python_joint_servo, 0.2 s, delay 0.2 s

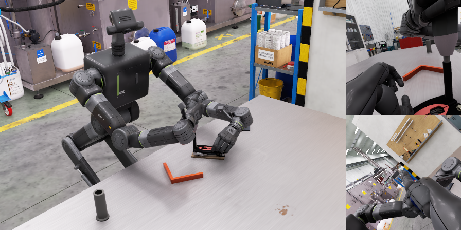R joints 64 1 -15 59 116 -103 20, 480 6 242, -92 38 5, 39 91 12, 0, tips 55 100 78, 21 40 76, 5 38 76, -11 36 75, -29 51 80. L joints 65 1 -10 43 78 -83 -50, 628 -7 46, -25 -61 -76, -45 76 -46, 12, tips 18 -26 105, 18 -62 108, 6 -44 74, -10 -40 66, -21 -39 60. Torso joints 178. Base. Camera 1614 -1186 973, -64 63 -44, 72 70 -5
right.servo_j([1.114, 0.014, -0.255, 1.035, 2.026, -1.806, 0.357])
right.gripper.move(0.000)
right.move_thumb(0.055, 0.100, 0.078)
right.move_index(0.021, 0.040, 0.076)
right.move_middle(0.005, 0.038, 0.076)
right.move_ring(-0.011, 0.036, 0.075)
right.move_little(-0.029, 0.051, 0.080)
left.servo_j([1.137, 0.014, -0.173, 0.751, 1.369, -1.444, -0.870])
left.gripper.move(0.012)
left.move_thumb(0.018, -0.026, 0.105)
left.move_index(0.018, -0.062, 0.108)
left.move_middle(0.006, -0.044, 0.074)
left.move_ring(-0.010, -0.040, 0.066)
left.move_little(-0.021, -0.039, 0.060)
torso.move(0.178)
base.move(0.000, 0.000, 0.000)

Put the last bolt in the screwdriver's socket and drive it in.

right.servo_j([1.139, 0.049, -0.318, 1.056, 2.099, -1.759, 0.376])
right.move_index(0.021, 0.041, 0.075)
right.move_middle(0.005, 0.039, 0.073)
right.move_ring(-0.012, 0.037, 0.072)
right.move_little(-0.029, 0.050, 0.079)
left.servo_j([1.125, 0.014, -0.169, 0.755, 1.372, -1.442, -0.877])
left.gripper.move(0.015)
left.move_thumb(0.018, -0.022, 0.106)
